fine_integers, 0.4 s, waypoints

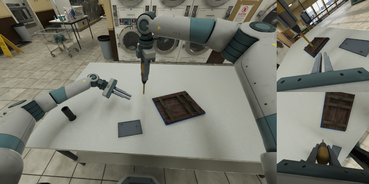R 625 -4 272, 1 0 -100, -93 -36 -1, 35. L 609 94 106, -16 -90 -40, -86 33 -40, 10. Base. Camera 139 6 616, 72 4 -70, 5 -100 0
62462,-375,27222,-25880,17753,-110,3485,60861,9395,10620,9971,-19437,11451,970,0,0,0

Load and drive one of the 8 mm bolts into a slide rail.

60795,-11689,25903,-28516,13141,-31,2518,57430,7530,9644,5693,-24722,11893,1173,1,18,2
